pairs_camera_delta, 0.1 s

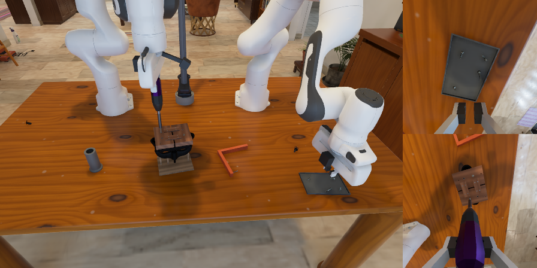R -139 -151 716, -1 78 62, -3 62 -78, 32. L 429 120 787, -1 77 63, 27 61 -74, 11. Camera 669, 1 -78 -63

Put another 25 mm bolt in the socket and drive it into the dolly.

R: position x=+0 y=-1 z=-1 grip=-9 | L: position x=+17 y=+21 z=+10 rotation rx=-0.3 ry=-6.0 rz=-5.3
